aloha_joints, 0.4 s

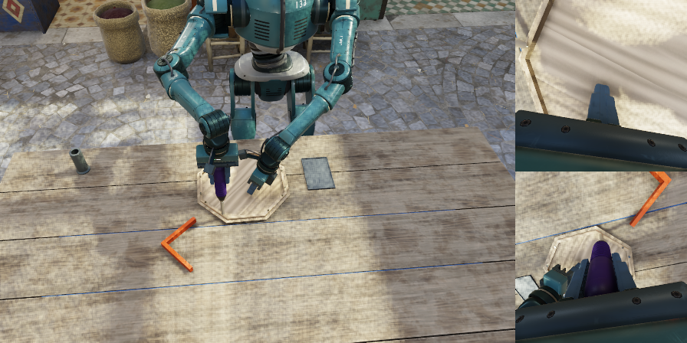R joints 80 28 -73 58 -104 96 29, 602 -231 193, 1 -1 -100, -1 -100 1, 33. L joints 73 -10 -108 41 -72 52 -76, 515 -134 24, -2 -38 -93, -87 47 -17, 0. Torso joints 405. Base. Camera 1358 -194 1064, -66 6 -75, 9 100 0
[1.280, -0.176, -1.883, 0.711, -1.260, 0.909, -1.326, 0.00, 1.392, 0.483, -1.271, 1.014, -1.823, 1.670, 0.500, 0.30, 0.405, 0.000, 0.000, 0.000]

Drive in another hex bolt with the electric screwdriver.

[1.272, -0.182, -1.884, 0.694, -1.261, 0.909, -1.335, 0.00, 1.391, 0.474, -1.275, 0.993, -1.824, 1.669, 0.489, 0.00, 0.405, 0.000, 0.000, 0.000]
